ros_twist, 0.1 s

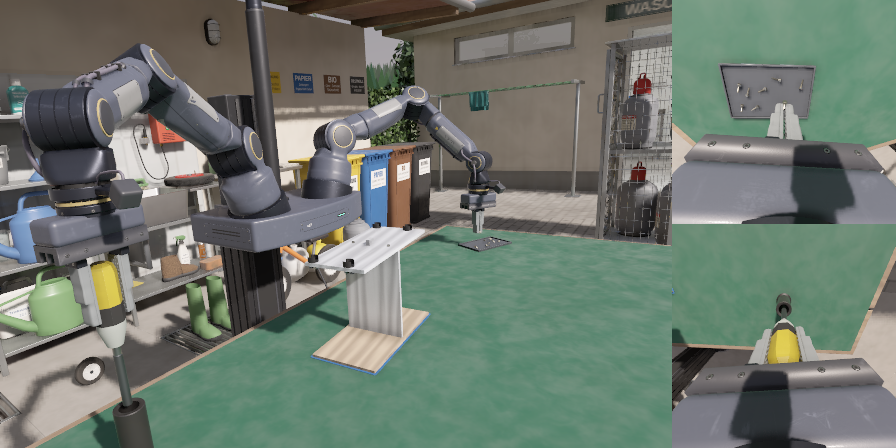R 395 -695 237, 0 0 -100, 14 -99 0, 33. L 418 483 57, -1 -4 -100, -49 -87 4, 2. Base. Camera 929 -908 436, -61 76 -23, 79 61 -7

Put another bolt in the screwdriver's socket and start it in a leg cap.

right_twist: {linear: {x: 0.009, y: 0.117, z: 0.134}, angular: {x: 0.00, y: 0.00, z: 0.04}}
right_gripper: {position: 0.000}
left_twist: {linear: {x: 0.010, y: -0.155, z: 0.069}, angular: {x: -0.50, y: -0.22, z: -0.26}}
left_gripper: {position: 0.000}
cmd_vel: {linear: {x: 0.000, y: 0.000}, angular: {z: 0.00}}
